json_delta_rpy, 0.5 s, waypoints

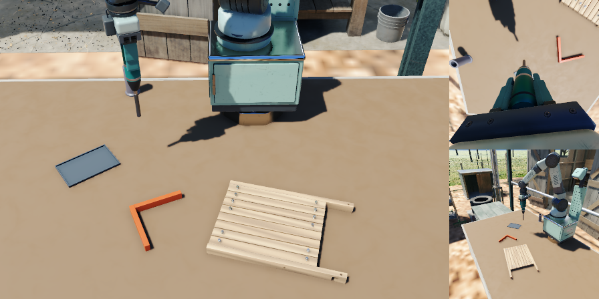R 222 -305 307, 0 0 -100, 94 34 0, 37. Camera 1209 -91 915, -74 0 -67, 1 100 0

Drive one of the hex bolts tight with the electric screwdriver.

{"arm": {"position": {"x": 117.2, "y": 149.8, "z": -29.0}, "rotation": {"roll": -0.1, "pitch": -0.1, "yaw": 20.3}, "grip": 0.00}}
